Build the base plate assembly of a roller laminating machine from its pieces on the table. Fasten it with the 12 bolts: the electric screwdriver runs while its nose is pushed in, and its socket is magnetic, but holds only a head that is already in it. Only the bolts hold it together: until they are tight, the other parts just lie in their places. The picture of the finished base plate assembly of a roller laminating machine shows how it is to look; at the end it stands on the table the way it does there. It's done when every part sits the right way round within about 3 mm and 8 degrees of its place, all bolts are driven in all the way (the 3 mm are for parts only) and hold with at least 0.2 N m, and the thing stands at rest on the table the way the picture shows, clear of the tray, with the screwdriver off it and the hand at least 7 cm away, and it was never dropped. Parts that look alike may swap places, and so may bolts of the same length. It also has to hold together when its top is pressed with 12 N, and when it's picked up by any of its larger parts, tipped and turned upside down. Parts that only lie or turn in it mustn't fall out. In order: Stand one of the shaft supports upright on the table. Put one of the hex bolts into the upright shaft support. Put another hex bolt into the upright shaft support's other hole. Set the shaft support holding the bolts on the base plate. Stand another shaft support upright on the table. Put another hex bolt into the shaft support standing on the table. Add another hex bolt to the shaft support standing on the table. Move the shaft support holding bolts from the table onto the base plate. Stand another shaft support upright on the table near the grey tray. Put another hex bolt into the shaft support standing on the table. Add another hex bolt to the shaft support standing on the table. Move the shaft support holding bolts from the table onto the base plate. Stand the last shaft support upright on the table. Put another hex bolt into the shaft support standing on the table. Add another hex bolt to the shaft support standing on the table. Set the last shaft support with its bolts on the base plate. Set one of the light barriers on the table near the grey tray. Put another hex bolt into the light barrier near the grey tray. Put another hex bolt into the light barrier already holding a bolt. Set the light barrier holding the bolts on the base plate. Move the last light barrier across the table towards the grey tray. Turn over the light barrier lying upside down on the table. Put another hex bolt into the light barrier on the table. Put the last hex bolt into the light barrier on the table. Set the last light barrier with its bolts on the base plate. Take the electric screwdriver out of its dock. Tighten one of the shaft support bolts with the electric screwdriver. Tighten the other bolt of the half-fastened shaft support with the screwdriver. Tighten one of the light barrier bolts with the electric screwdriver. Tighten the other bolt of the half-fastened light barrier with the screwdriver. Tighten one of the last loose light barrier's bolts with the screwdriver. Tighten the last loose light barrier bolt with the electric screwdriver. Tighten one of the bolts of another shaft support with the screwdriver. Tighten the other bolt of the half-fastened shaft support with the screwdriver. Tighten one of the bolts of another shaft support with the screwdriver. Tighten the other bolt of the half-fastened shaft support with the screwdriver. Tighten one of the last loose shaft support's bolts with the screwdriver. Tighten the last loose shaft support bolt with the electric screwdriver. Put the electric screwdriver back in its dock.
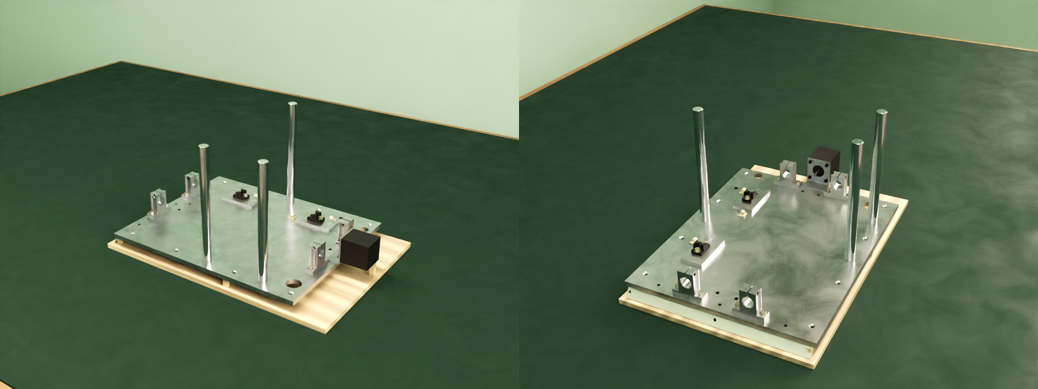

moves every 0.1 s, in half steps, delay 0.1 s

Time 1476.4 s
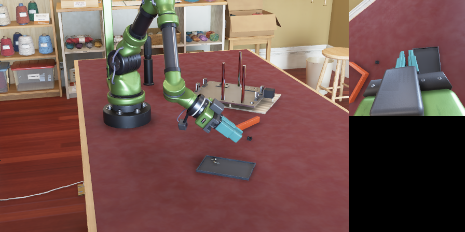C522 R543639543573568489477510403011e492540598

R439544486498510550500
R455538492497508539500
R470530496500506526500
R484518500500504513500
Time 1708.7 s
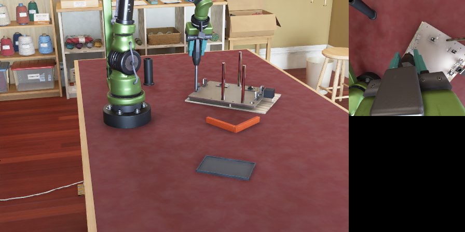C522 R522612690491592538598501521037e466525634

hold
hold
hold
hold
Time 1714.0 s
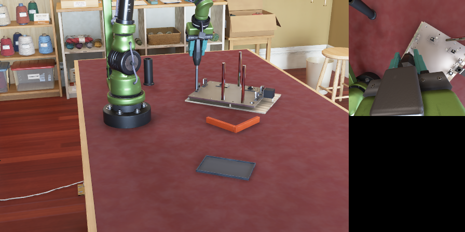C522 R522612690491592538598501521037e467525634

hold
hold
hold
hold
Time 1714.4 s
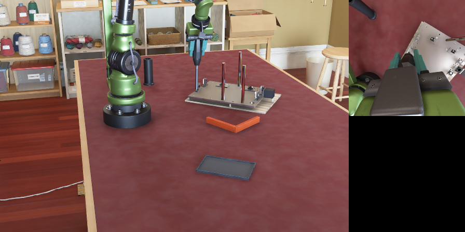C522 R522612690491592538598501521037e467525634

hold
hold
hold
hold
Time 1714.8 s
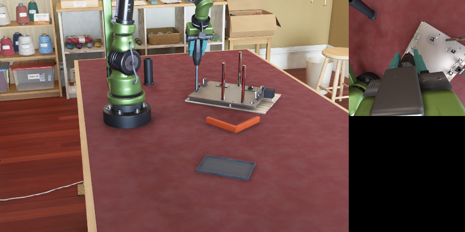C522 R522612690491592538598501521037e467525634

hold
hold
hold
hold
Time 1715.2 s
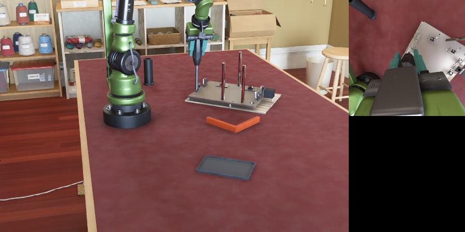C522 R522612690491592538598501521037e467525634

hold
hold
hold
hold
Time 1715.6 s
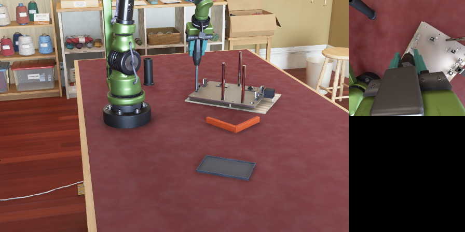C522 R522612690491592538598501521037e467525634

hold
hold
hold
hold
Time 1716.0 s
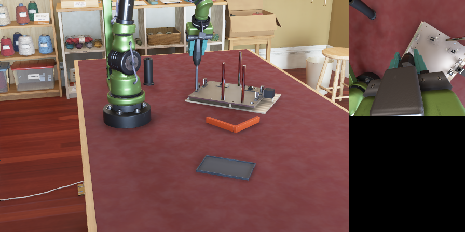C522 R522612690491592538598501521037e467525634

hold
hold
hold
hold
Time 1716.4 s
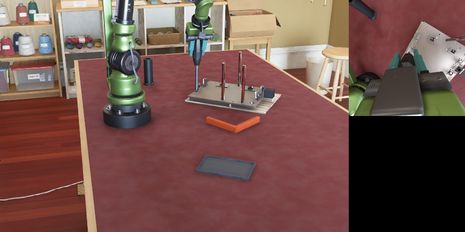C522 R522612690491592538598501521037e467525634

hold
hold
hold
hold
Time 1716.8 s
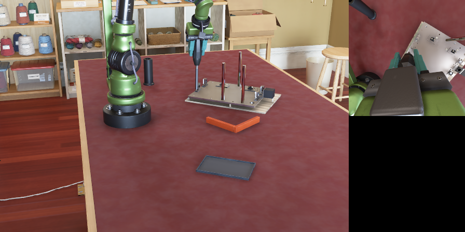C522 R522612690491592538598501521037e467525634

hold
hold
hold
hold
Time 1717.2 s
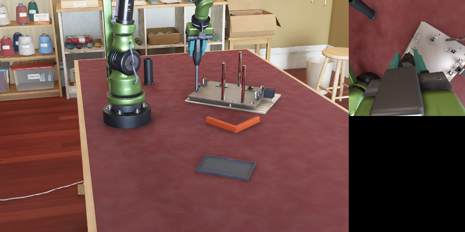C522 R522612690491592538598501521037e467525634

hold
hold
hold
hold
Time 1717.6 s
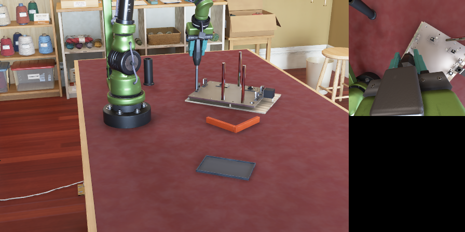C522 R522612690491592538598501521037e467525634

hold
hold
hold
hold
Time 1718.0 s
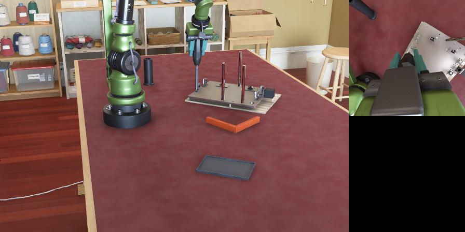C522 R522612690491592538598501521037e467525634

hold
hold
hold
hold
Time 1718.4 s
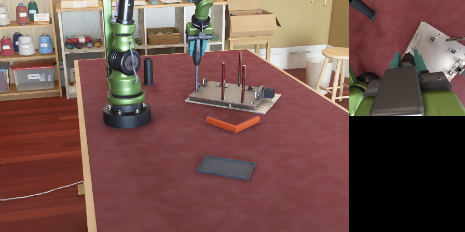C522 R522612690491592538598501521037e467525634

hold
hold
hold
hold
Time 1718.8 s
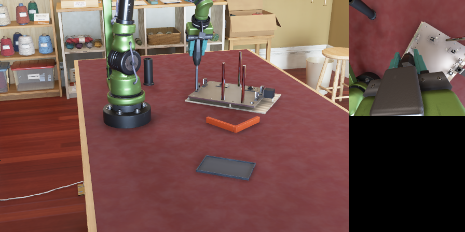C522 R522612690491592538598501521037e467525634

hold
hold
hold
hold
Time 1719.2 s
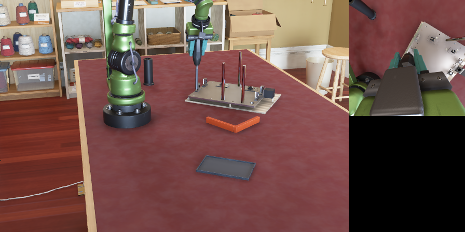C522 R522612690491592538598501521037e467525634

hold
hold
hold
hold
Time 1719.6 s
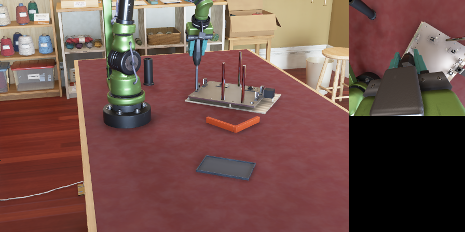C522 R522612690491592538598501521037e467525634

hold
hold
hold
hold
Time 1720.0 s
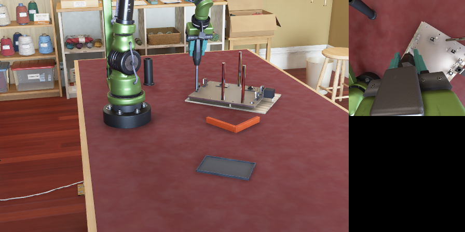C522 R522612690491592538598501521037e467525634

hold
hold
hold
hold
hold
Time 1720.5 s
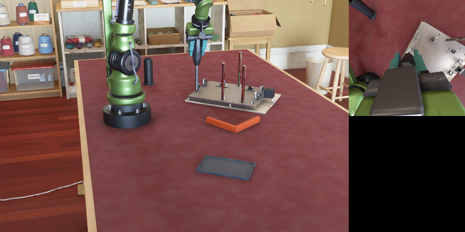C522 R522612690491592538598501521037e467525634

hold
hold
hold
hold
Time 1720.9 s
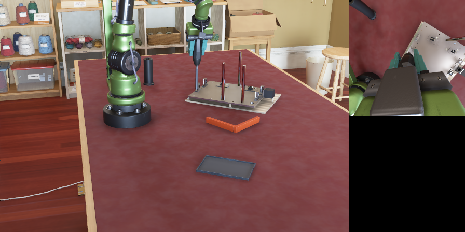C522 R522612690491592538598501521037e467525634

hold
hold
hold
hold
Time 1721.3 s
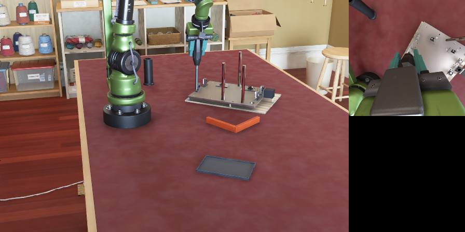C522 R522612690491592538598501521037e467525634

hold
hold
hold
hold
hold
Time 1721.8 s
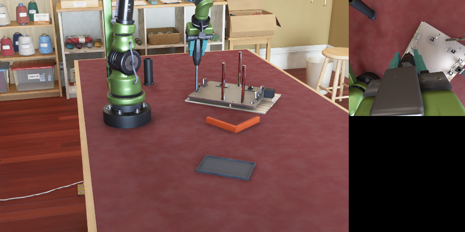C522 R522612690491592538598501521037e467525634

hold
hold
hold
hold
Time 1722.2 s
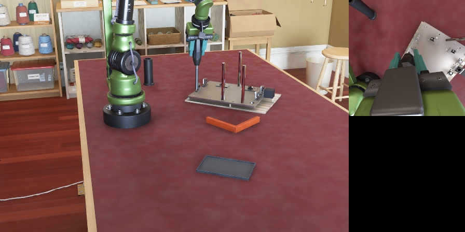C522 R522612690491592538598501521037e467525634

hold
hold
hold
hold
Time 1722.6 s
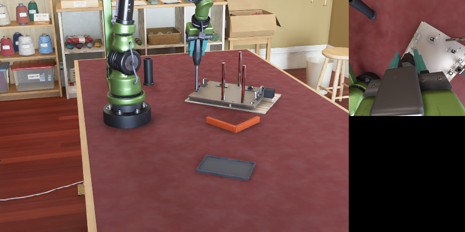C522 R522612690491592538598501521037e467525634

hold
hold
hold
hold
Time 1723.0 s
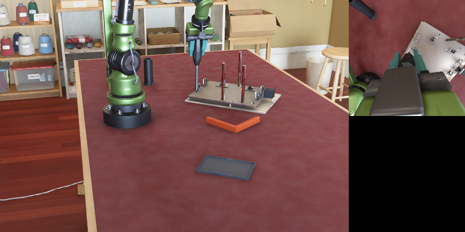C522 R522612690491592538598501521037e467525634

hold
hold
hold
hold
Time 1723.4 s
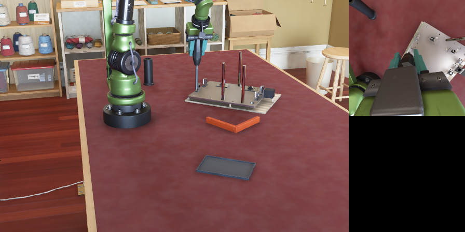C522 R522612690491592538598501521037e467525634

hold
hold
hold
hold
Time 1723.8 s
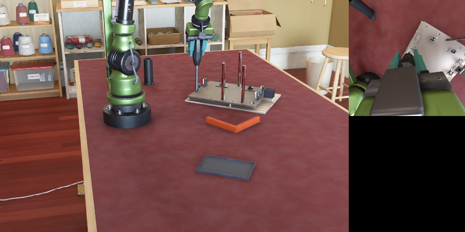C522 R522613690491592537598501521037e467525634

hold
hold
hold
hold
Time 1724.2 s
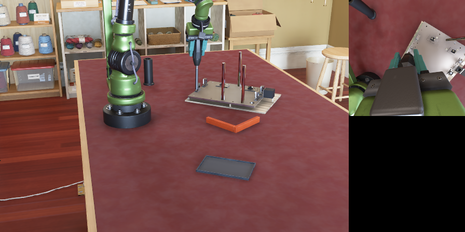C522 R522613690491592537598501521037e467525634

hold
hold
hold
hold
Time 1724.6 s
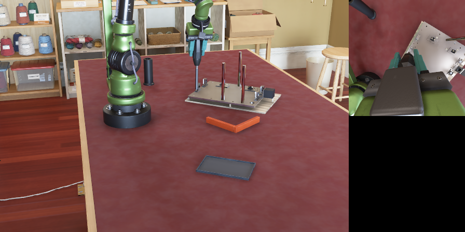C522 R522613690491592537598501521037e467525634

hold
hold
hold
hold
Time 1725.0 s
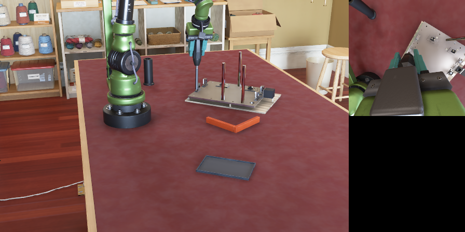C522 R522613690491592537598501521037e467525634

hold
hold
hold
hold
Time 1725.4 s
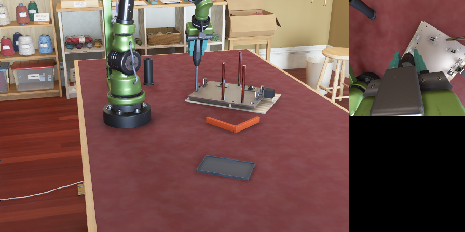C522 R522613690491592537598501521037e467525634

hold
hold
hold
hold
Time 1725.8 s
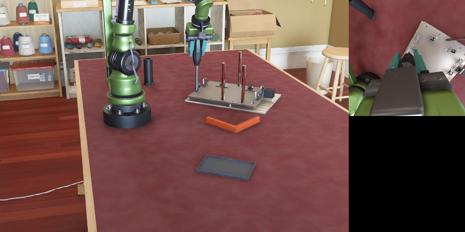C522 R522613690491592537598501521037e467525634

hold
hold
hold
hold
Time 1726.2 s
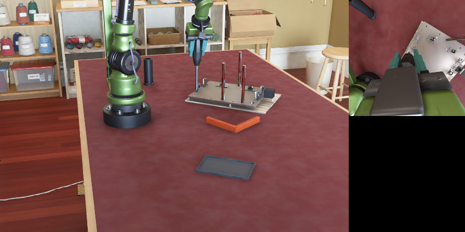C522 R522613690491592537598501521037e467525634

hold
hold
hold
hold
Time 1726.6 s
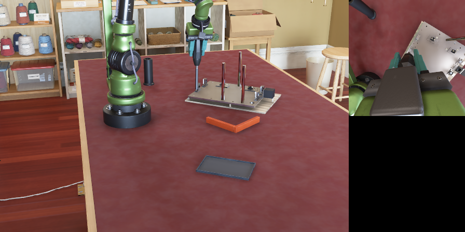C522 R522613690491592537598501521037e467525634

hold
hold
hold
hold
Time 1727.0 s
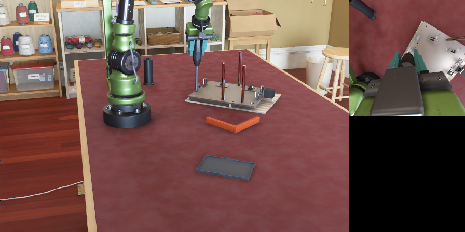C522 R522613690491592537598501521037e467525634

hold
hold
hold
hold
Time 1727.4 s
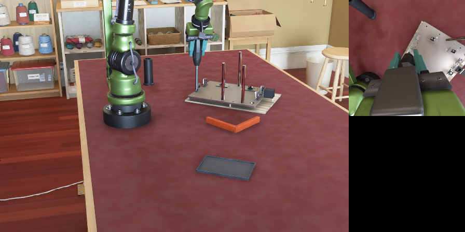C522 R522613690491592537598501521037e467525634

hold
hold
hold
hold
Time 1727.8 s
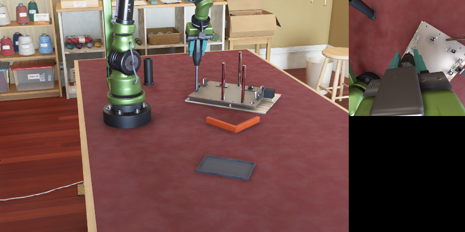C522 R522613690491592537598501521037e467525634

hold
hold
hold
hold
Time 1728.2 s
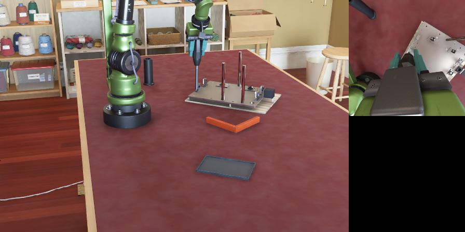C522 R522613690491592537598501521037e467525634

hold
hold
hold
hold
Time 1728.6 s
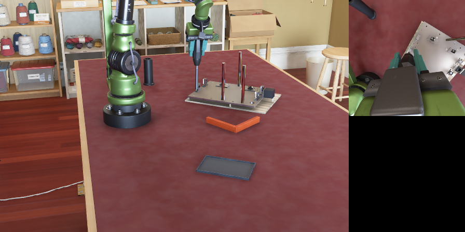C522 R522613690491592537598501521037e467525634

hold
hold
hold
hold
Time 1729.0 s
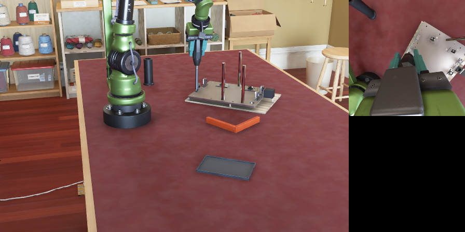C522 R522613690491592537598501521037e467525634

hold
hold
hold
hold
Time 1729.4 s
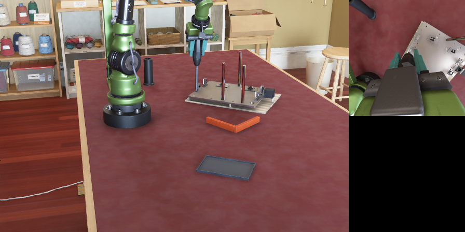C522 R522613690491592537598501521037e467525634

hold
hold
hold
hold
hold
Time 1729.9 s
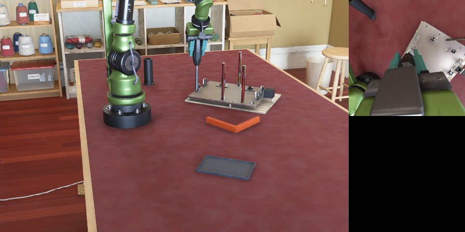C522 R522613690491592537598501521037e467525634

hold
hold
hold
hold
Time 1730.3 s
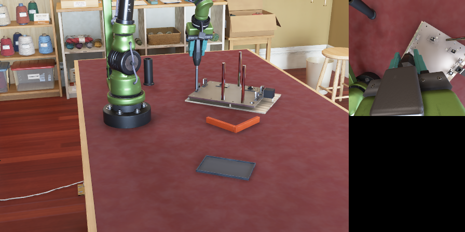C522 R522613690491592537598501521037e467525634

hold
hold
hold
hold
